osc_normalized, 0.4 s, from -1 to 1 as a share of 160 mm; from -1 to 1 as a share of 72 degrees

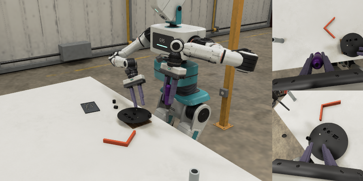R 335 37 87, 10 56 -82, 58 -70 -41, 38. L 360 334 235, 17 0 -98, 5 -100 0, 33. Base. Camera 1081 1237 751, -48 -79 -38, -85 52 -2

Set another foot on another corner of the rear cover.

[0.188, -0.460, -0.018, 0.022, 0.390, -0.309, 0.40, 0.000, 0.000, 0.000, 0.000, 0.000, 0.000, 0.64, 0.000, 0.000, 0.000]
